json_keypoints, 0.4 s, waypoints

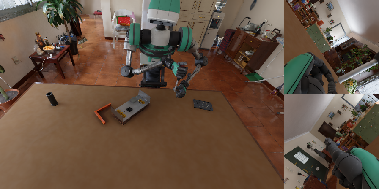R 464 167 1102, 41 91 8, 91 -41 9, 0, tips 66 94 79, 22 41 74, 5 35 64, -11 34 65, -29 45 73. L 450 105 911, 36 -91 19, -93 -36 0, 0, tips 18 -40 106, 19 -52 108, 6 -44 63, -10 -41 57, -22 -41 52. Base. Camera 1157 -175 1515, -74 5 -68, 1 100 7
{"right": {"points": [414.5, 58.0, 1093.0, 454.5, 171.2, 1101.2, 472.6, 163.0, 1103.0], "thumb": [66.1, 94.4, 79.4], "index": [21.6, 41.0, 73.6], "middle": [5.0, 34.6, 64.1], "ring": [-11.3, 34.4, 64.7], "little": [-28.9, 45.0, 73.2]}, "left": {"points": [406.8, 214.7, 887.9, 440.4, 101.4, 910.9, 459.1, 108.7, 910.9], "thumb": [17.7, -39.5, 106.4], "index": [19.1, -51.6, 107.9], "middle": [6.5, -44.2, 63.3], "ring": [-10.1, -41.2, 57.0], "little": [-21.6, -41.2, 51.9]}, "base": [0.0, 0.0, 0.000]}

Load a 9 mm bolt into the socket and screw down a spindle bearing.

{"right": {"points": [414.4, 58.0, 1093.8, 454.4, 171.3, 1101.5, 472.5, 163.0, 1103.4], "thumb": [64.0, 95.3, 79.7], "index": [21.7, 41.4, 69.9], "middle": [5.0, 36.0, 60.8], "ring": [-11.3, 35.5, 61.9], "little": [-28.9, 44.8, 71.8]}, "left": {"points": [406.9, 214.7, 892.4, 440.6, 101.5, 915.5, 459.3, 108.8, 915.5], "thumb": [18.4, -44.1, 104.3], "index": [20.1, -46.6, 104.1], "middle": [6.4, -44.4, 63.3], "ring": [-9.9, -42.5, 55.7], "little": [-21.3, -41.5, 51.5]}, "base": [0.0, 0.1, 0.000]}
